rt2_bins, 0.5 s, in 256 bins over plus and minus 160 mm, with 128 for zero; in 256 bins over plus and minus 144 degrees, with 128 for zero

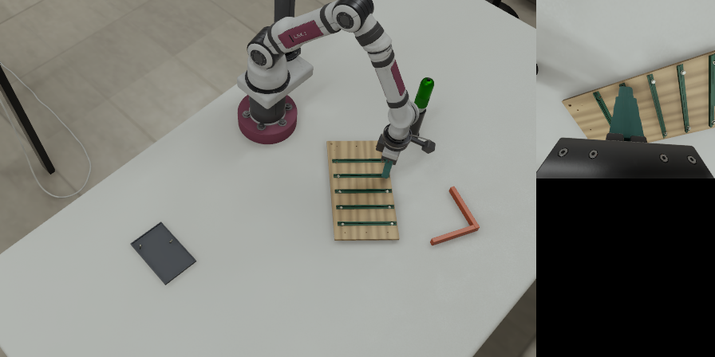R 367 81 34, 0 0 -100, 37 -93 0, 0. Camera 769 -769 1345, -39 39 -83, 71 71 0

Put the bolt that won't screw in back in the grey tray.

0 121 126 138 128 128 126 254
